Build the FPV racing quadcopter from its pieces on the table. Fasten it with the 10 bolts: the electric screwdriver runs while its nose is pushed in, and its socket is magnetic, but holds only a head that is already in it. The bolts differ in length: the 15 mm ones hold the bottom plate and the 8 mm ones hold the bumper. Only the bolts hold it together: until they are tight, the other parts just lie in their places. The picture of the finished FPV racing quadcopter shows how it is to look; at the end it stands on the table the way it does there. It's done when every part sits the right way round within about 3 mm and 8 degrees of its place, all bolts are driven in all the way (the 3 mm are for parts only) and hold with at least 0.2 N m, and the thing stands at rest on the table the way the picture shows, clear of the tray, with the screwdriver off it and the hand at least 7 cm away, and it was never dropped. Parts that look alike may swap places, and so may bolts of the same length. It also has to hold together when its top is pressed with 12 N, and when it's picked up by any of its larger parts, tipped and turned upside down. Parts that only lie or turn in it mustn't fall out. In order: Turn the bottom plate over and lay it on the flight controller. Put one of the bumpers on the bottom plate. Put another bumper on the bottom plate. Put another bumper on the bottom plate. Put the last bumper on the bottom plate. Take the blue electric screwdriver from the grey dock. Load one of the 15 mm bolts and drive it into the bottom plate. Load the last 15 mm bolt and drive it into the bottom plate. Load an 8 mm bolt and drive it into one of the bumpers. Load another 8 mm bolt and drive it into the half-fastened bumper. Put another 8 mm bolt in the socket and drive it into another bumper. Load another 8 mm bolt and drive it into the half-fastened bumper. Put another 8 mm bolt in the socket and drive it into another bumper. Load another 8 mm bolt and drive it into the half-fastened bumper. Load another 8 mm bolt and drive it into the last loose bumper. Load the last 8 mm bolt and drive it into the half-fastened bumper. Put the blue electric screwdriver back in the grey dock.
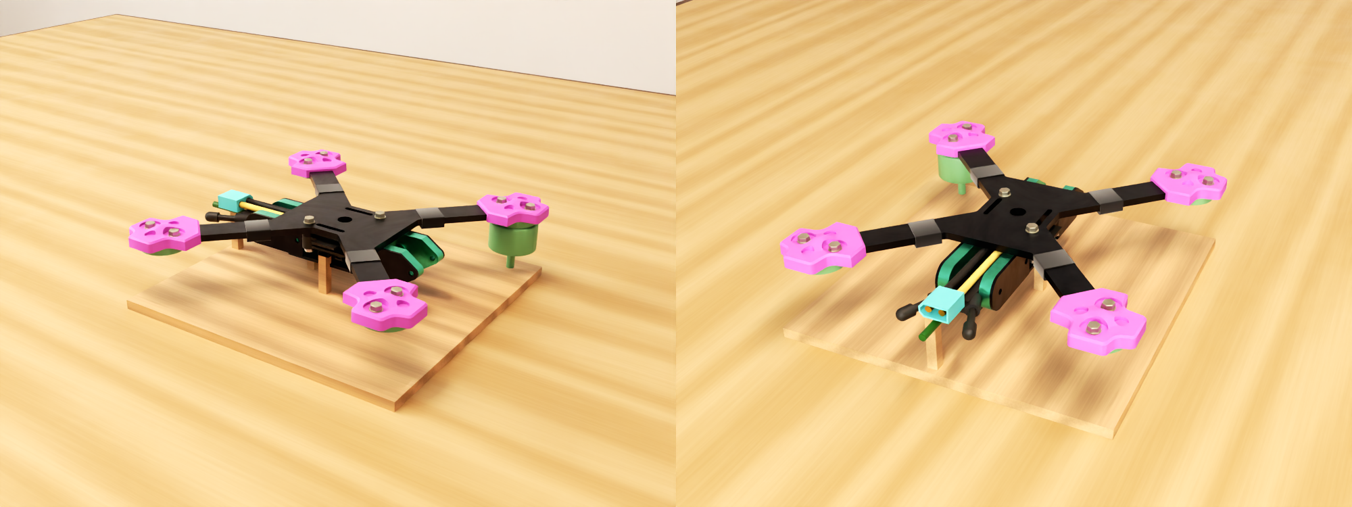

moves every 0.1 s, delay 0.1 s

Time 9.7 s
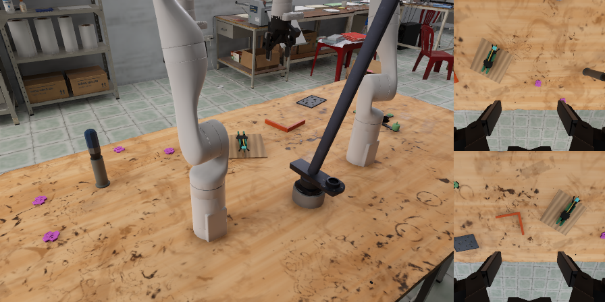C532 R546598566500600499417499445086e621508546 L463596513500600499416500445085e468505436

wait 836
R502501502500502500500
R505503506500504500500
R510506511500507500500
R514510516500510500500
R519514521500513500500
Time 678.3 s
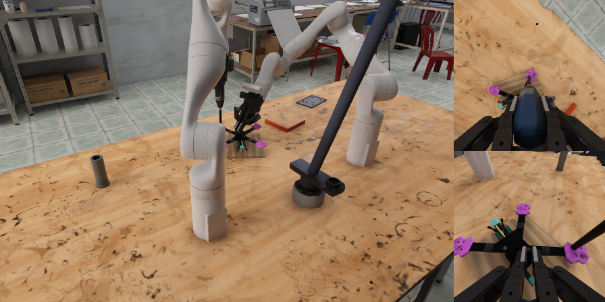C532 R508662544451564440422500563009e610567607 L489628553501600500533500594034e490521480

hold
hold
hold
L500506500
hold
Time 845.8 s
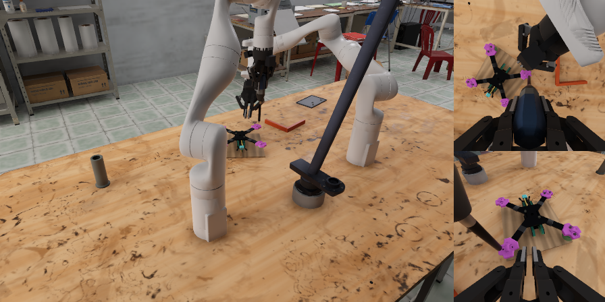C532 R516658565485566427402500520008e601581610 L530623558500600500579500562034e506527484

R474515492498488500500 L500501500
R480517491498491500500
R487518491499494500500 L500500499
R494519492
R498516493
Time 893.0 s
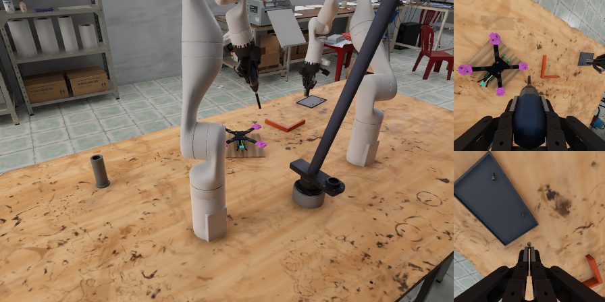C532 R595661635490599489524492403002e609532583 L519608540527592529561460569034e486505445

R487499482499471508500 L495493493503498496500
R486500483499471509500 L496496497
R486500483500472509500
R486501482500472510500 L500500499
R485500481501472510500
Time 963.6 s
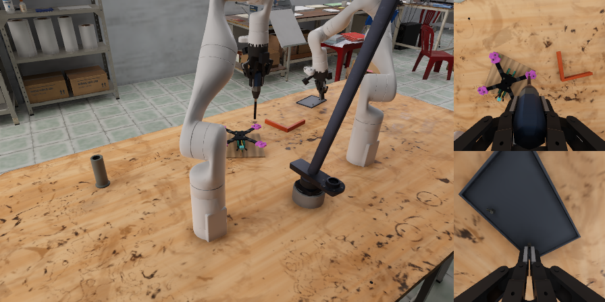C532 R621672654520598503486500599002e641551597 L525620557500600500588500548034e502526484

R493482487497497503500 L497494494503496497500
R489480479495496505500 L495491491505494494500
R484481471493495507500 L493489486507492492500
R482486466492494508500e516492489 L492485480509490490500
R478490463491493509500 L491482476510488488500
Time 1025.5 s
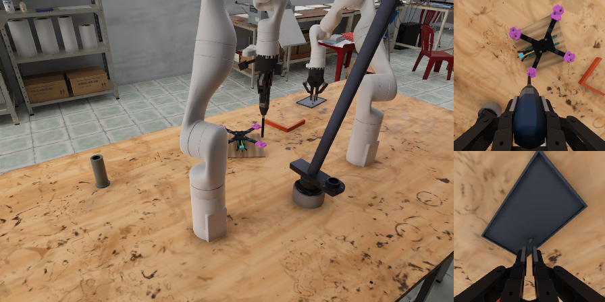C532 R607670641498598480600500491008e621545595 L529619517500600499535501594034e500508451

R501508499
R501507499
R500506500
hold
R500502500
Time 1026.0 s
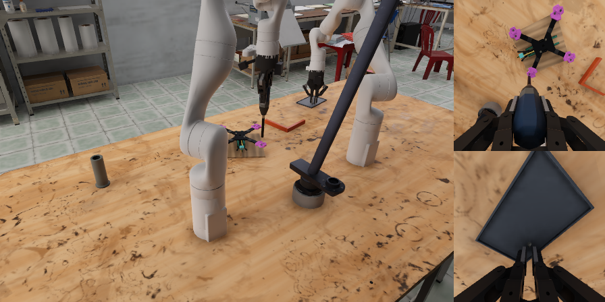C532 R607674641498598479600500491008e621547596 L529619517500600499535501594034e500508451

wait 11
R500500500500500500492
hold
hold
hold
hold
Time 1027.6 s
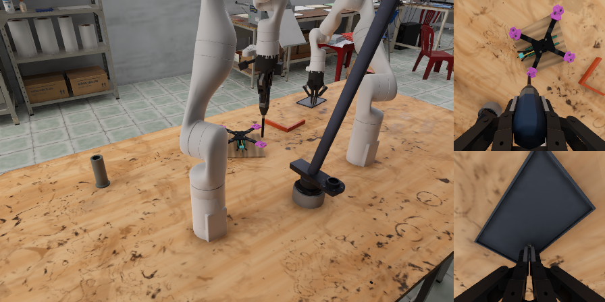C532 R607674641498598479600500491002e621547597 L529619517500600499535501594034e500508451

hold
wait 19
R500497500
R499493499
R499489499500499501500 L500498501
R497487496500496502500 L499497503501501499500
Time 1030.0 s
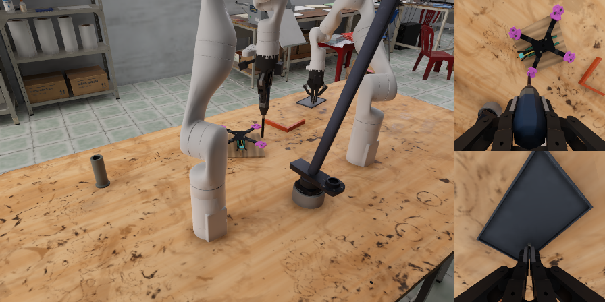C532 R607672640498598480600500491002e621546596 L529619517500600499535501594034e500508451

R495484492499493503500 L497496505503502498500
R490481489498489505500 L494493508505504496500
R487482485498485507500 L491490512507506494500
R484484482498482509500 L489487516510508493500
R480488479498479511500 L487485520512509491500e477493483
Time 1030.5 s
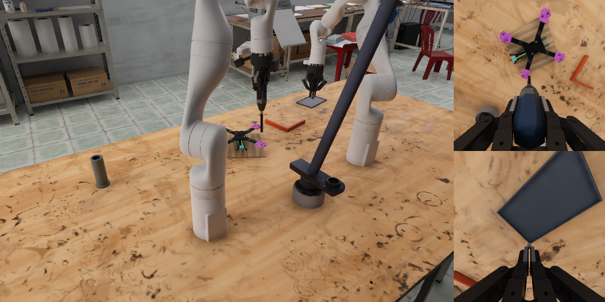C532 R603663635494597477599509511002e623541592 L526616521507599508542490590034e496507448

R478493476497477512500 L486484522513510490500
R476495474498476513500 L485484522513509491500e476496486
R476496473498476514500 L488484519512508492500
R477498473499475515500 L490486517511507493500
R477500473499475515500 L491487516510507494500
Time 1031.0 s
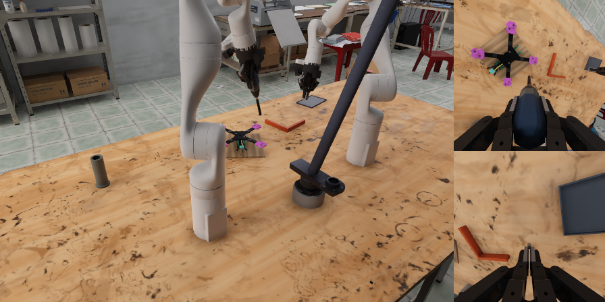C532 R590660621484594469581531551002e629538589 L520609532525593526553464577034e485504440

R476501472500475516500 L493491512508505496500
R474500471500475517500 L495493508506503497500
R473499471501474518500 L497496503
R472499471502474519500
R472499473503476519500
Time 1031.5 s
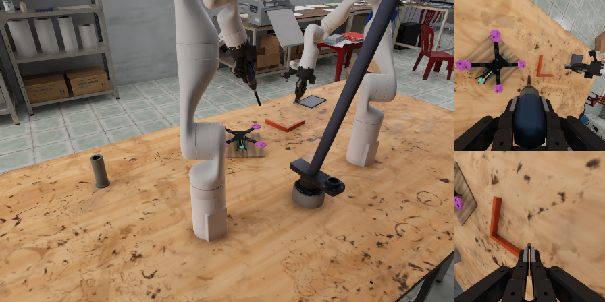C532 R577660606474587459536548580002e636541590 L517606537532588534555453569034e482504438

R474500473503477518500
R474499474504477519500
R473499473504477520500
R472499473505478521500
R472500471505478522500
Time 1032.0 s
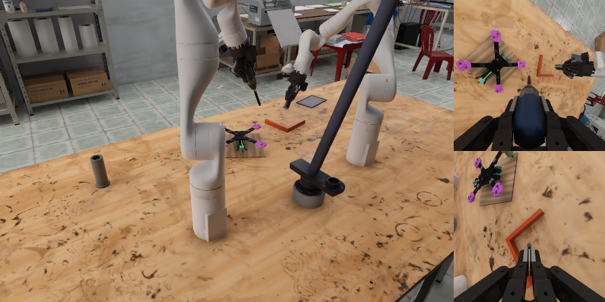C532 R563659591464579451481545587002e643547594 L517606537532588534555453569034e482504437

R475501473506479522500
R476502474507480521500
R477501474507481520500
R479501474506483519500
R483501477505486517500
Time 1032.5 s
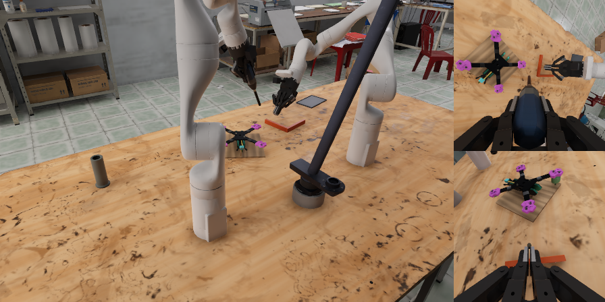C532 R549660577455569444436518575002e649561601 L517606537532588534555454569034e482504438

R488502481504489513500
R493502486503492509500 L500499500
R494501491502495506500
R497501496501497504500
R499500498
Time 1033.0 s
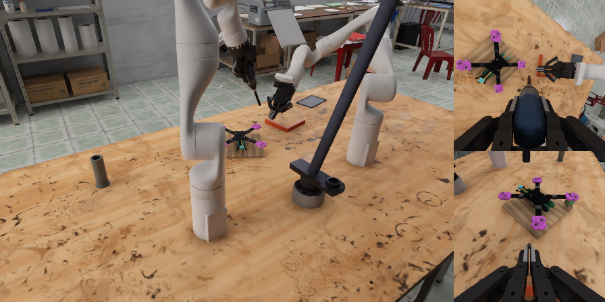C532 R544661569451564441423501564002e651571605 L517606537532588534555454569034e482504438

R500500499500500500500
hold
R500500500
hold
hold
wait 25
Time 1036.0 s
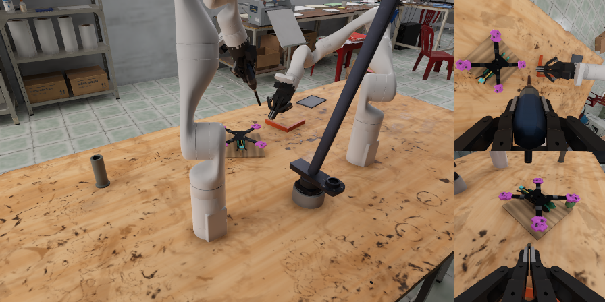C532 R544661568451564440423500563002e651571605 L517606537532589534555454569034e482504438

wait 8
R500500500501500501500 L501500502
L504501504499500501500
R500500500502499502500 L508503509498499503500
R499500501503499504500 L512505514496499504500
R499500501504499505500 L518508520495499505500
R499500501506498507500 L525511525493498506500
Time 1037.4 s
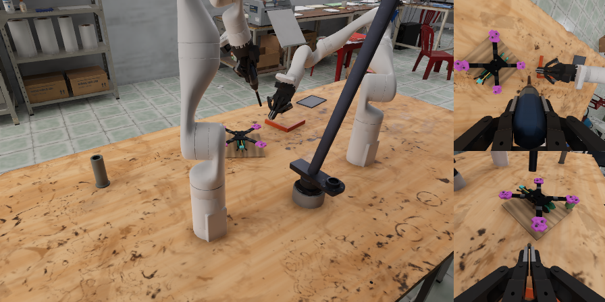C532 R544661568450564442422496562002e653572605 L520607540528591531556458571034e484505444

R498500501507497508500 L528512527493498507500
R499500501508497510500 L525514526493498507500e522519545
R499499502508498510500 L521515523495498506500
R498499501507498509500 L519514519496498504500
R498500502506498507500 L514512514497499503500
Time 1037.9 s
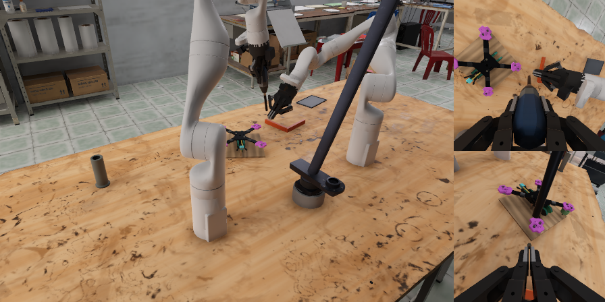C532 R543661569442562447422476557002e660576603 L532614554516597520557474578034e494514467

R499500501504498505500 L508511509
R499500502503499504500 L503508504
R500499500502499503500 L501504502
L501501500
R500500500501500500500 L500500500
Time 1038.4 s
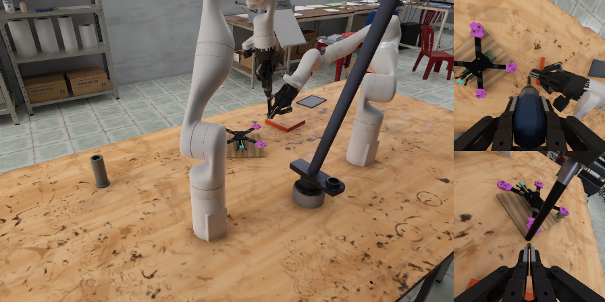C532 R543661570438560450423464553002e664580603 L536620558513598517557478579034e499518474

R500500500
hold
hold
R500500501
hold
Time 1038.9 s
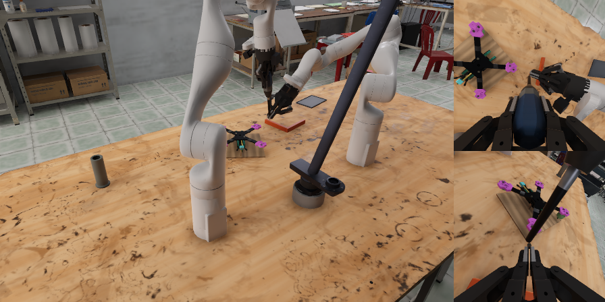C532 R543661570438561451423463552002e664579603 L536620558513598517557478579034e499518474

hold
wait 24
R501499499
R501498497
R501496497
R501496497
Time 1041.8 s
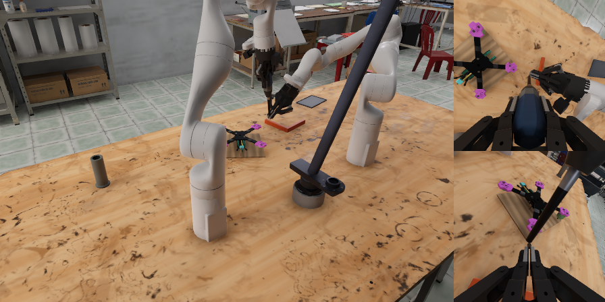C532 R543660569438561451423464552002e664579602 L536620558514598517557478579034e499518474

R501496498
R500497499
R499497501
hold
R499498501
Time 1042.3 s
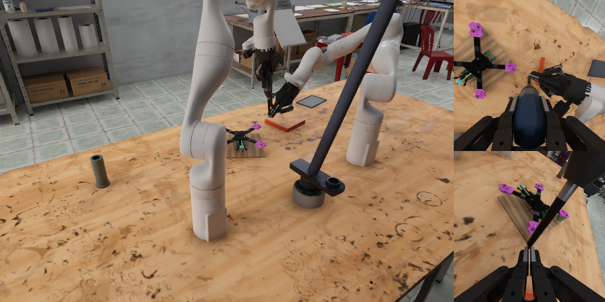C532 R543658568438561451423464552002e664577602 L536620558514597518557478579034e499518474

R499499501499501499500
R499499501496502496500
R499500500494502494500 L501500499499500500500
R500500499493502492500
R501500499492503490500
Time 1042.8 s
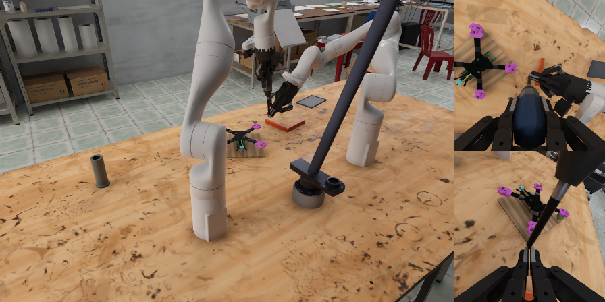C532 R543658569440562449422470555002e662576602 L536620558513597518557478579034e499518473

R501499500492503490500 L500500500
R500499500493503490500
R500500500493503491500
R501500499493502493500
R501500499496502495500
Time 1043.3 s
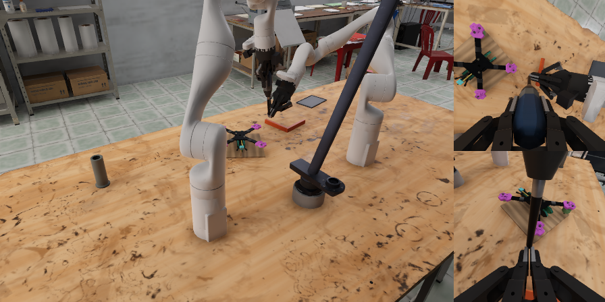C532 R543658568449564443422493562002e653570604 L536620558513598518557478579034e499518474

R500499499498501497500
R500499500
R500500499499500500500
R500500499
hold
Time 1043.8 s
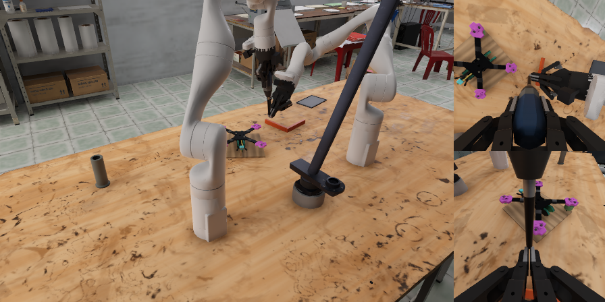C532 R544658568451564441423499563002e651569604 L536620558513598518557478579034e499518474

hold
R500499500
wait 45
R500500500500500500514
R500500500500500500503
hold
R501499501
